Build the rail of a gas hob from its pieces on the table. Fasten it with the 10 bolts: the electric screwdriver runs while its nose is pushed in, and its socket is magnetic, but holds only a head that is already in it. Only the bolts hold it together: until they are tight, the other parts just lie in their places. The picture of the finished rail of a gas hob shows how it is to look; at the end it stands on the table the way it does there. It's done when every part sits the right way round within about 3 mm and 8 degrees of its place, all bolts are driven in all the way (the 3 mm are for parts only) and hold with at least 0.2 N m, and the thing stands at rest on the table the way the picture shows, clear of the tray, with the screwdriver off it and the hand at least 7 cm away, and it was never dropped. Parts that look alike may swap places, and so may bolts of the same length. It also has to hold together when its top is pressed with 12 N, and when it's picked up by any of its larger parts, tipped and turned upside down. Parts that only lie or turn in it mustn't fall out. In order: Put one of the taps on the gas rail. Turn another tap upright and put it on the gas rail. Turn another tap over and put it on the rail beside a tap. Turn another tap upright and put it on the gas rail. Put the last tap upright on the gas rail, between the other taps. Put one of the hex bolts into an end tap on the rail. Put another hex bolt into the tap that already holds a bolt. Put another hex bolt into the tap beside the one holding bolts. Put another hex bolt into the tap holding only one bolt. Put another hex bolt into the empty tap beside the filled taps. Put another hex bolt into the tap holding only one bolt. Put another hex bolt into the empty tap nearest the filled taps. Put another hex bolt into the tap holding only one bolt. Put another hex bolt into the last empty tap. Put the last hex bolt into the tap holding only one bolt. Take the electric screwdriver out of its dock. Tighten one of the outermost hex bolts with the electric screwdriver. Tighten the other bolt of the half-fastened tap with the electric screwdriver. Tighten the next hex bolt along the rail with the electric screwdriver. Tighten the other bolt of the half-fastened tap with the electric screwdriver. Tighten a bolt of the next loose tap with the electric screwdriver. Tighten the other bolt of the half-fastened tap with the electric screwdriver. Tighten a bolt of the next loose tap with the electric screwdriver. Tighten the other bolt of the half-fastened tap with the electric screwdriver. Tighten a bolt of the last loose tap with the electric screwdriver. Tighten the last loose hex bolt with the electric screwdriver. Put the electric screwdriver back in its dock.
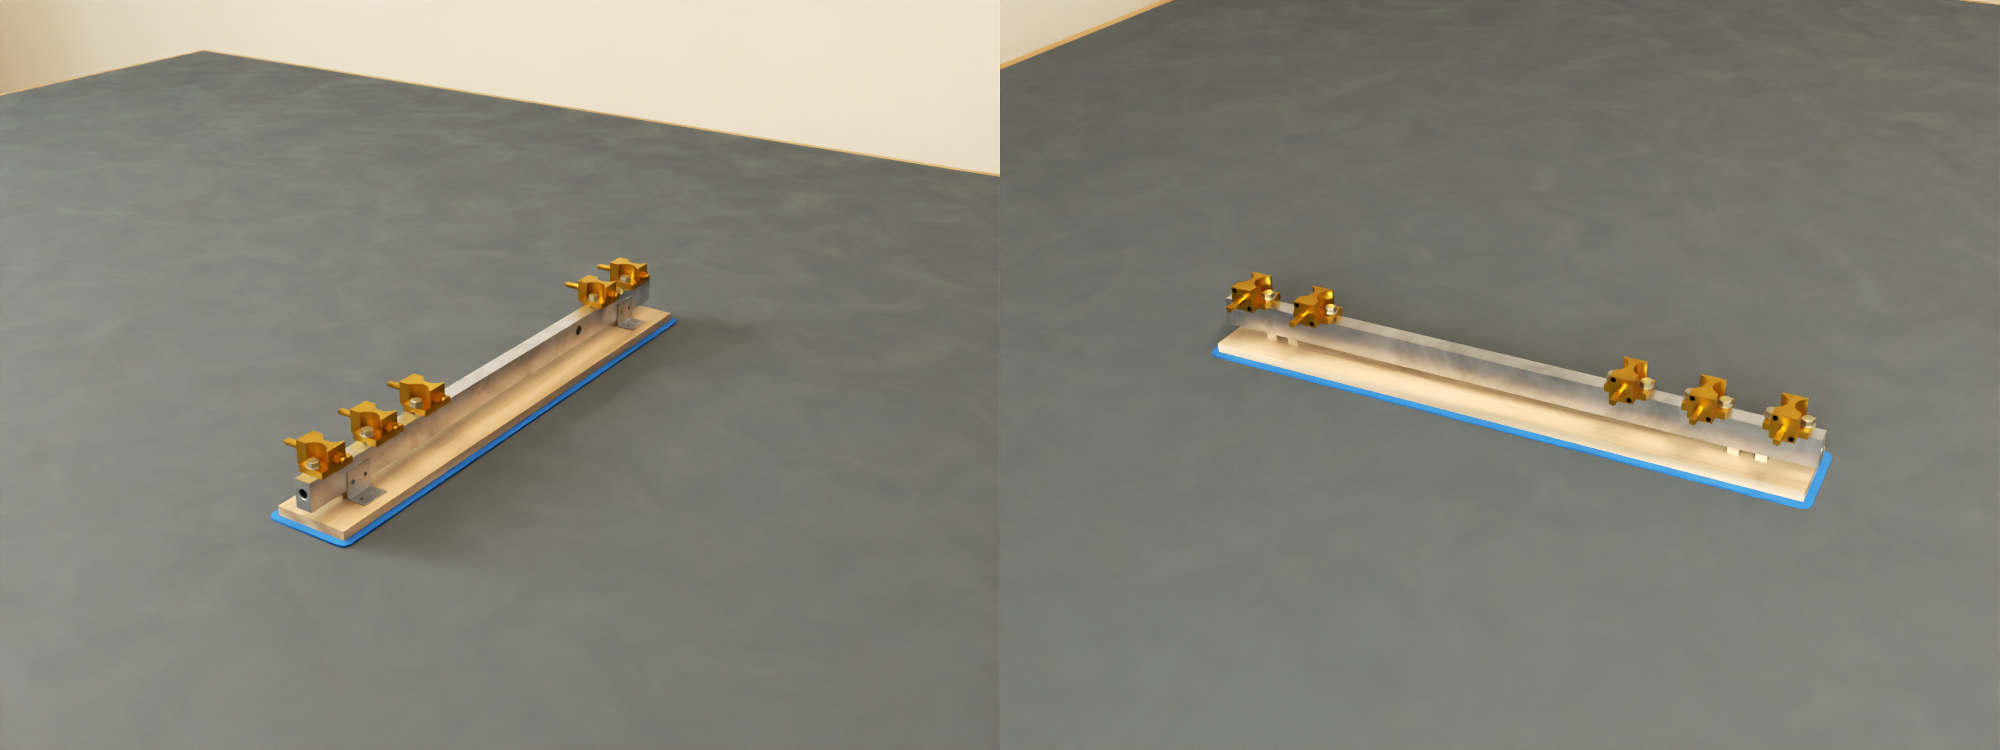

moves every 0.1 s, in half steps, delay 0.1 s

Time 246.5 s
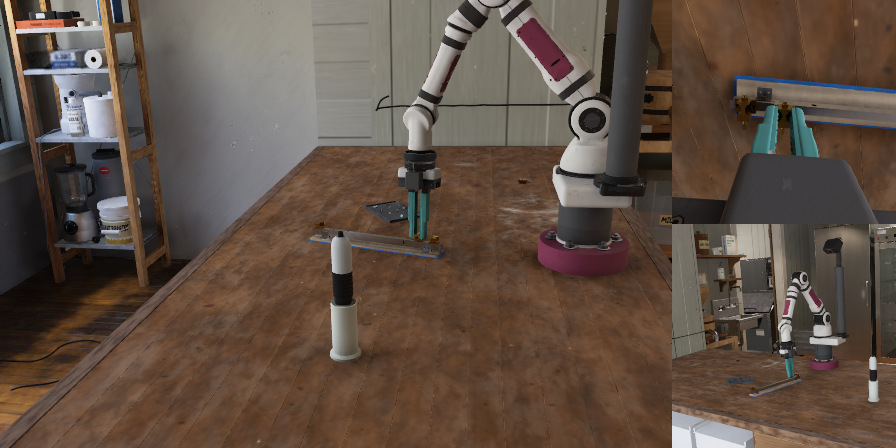C518 R544623592497600493412501548011

R499504498
hold
hold
R499504498498500501500
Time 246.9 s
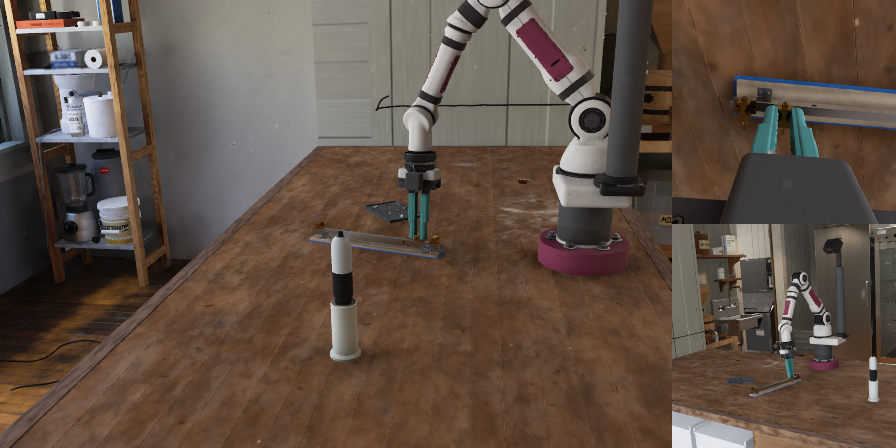C518 R544623592497600493412501548011

hold
hold
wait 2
R499504498500488500500
R498504497500476500500
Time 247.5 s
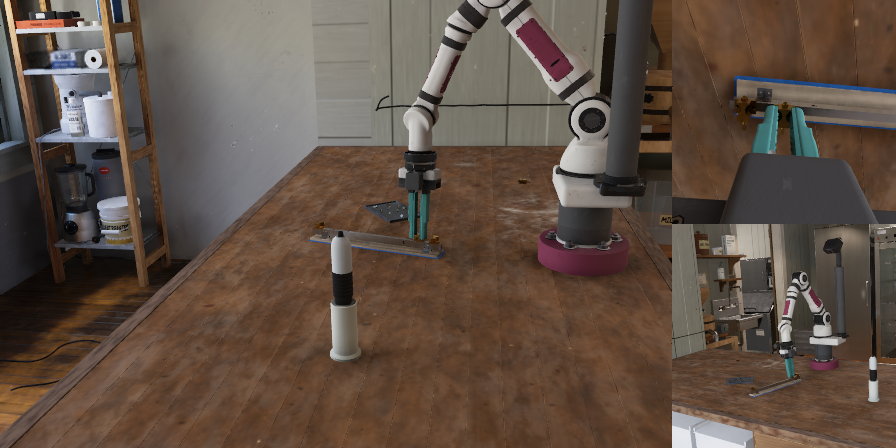C518 R544623592497600492412501548011

R498504497500490500500
R501504497498514501500
R501504497498530501500
R500504496500532500500
